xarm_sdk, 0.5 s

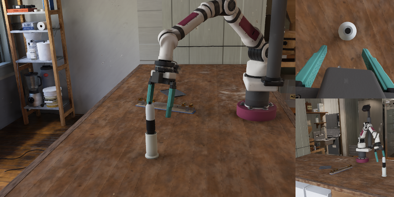R 379 402 153, 13 23 -97, 86 -50 -1, 76. Camera 206 1356 516, 20 -93 -31, -98 -20 -4
arm.set_servo_cartesian([379.3, 401.6, 152.6, -179.7, -15.0, 59.8])
arm.set_gripper_position(808)

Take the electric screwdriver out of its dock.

arm.set_servo_cartesian([393.0, 423.8, 128.1, -179.7, -15.0, 59.8])
arm.set_gripper_position(447)
